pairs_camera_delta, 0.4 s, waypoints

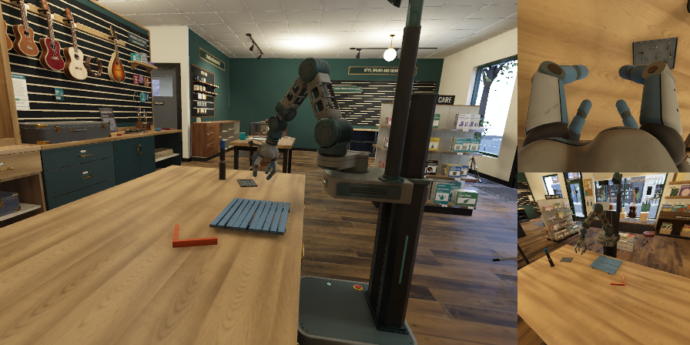R 14 0 1380, -29 88 38, 61 -13 78, 76, tips 0 -48 157, 47 0 157, 0 48 157, -47 0 157. Base. Camera 398, 4 -98 -21

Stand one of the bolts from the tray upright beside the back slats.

position x=-15 y=-8 z=+76 rotation rx=-4.2 ry=+18.9 rz=+14.5 grip=+1 index index_x=+1 index_y=+0 index_z=+0 middle middle_x=+0 middle_y=+0 middle_z=+0 ring ring_x=+0 ring_y=+0 ring_z=+0 | base forward=+0 left=+0 turn_left=+0.0
